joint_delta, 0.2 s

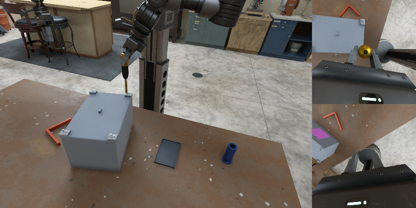R joints 108 59 -109 119 -69 7 -17, 469 -332 358, 11 21 -97, -19 -96 -23, 39. L joints 86 50 -80 122 -69 2 90, 477 192 369, 13 -45 -88, -96 -28 0, 34. Torso joints 878. Base. Camera 1058 660 678, -72 -38 -58, -50 87 5

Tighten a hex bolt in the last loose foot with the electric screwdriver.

R500499500499500500500500 L498501502518498470560466 B500500500
